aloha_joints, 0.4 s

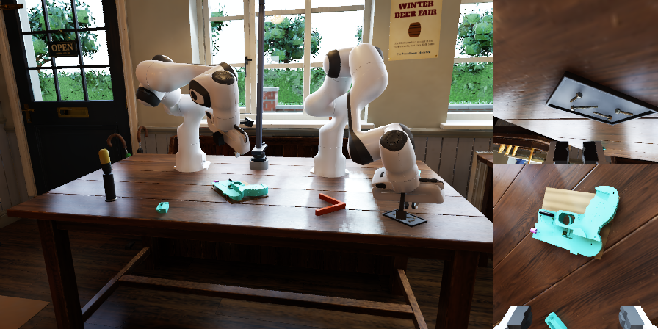R joints 164 -62 -105 83 -39 99 -80, 552 -7 227, -47 -9 -88, 54 75 -37, 74. L joints -11 42 -6 98 -25 64 -23, 606 598 62, -45 32 -83, -41 -90 -13, 12. Camera 1712 312 474, -95 -21 -25, -21 98 -2
[-0.200, 0.735, -0.101, 1.707, -0.431, 1.123, -0.407, 0.14, 2.863, -1.091, -1.834, 1.445, -0.674, 1.729, -1.393, 0.93]

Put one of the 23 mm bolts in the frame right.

[-0.131, 0.825, -0.118, 1.635, -0.598, 1.224, -0.587, 0.14, 2.864, -1.091, -1.834, 1.444, -0.674, 1.729, -1.393, 0.93]
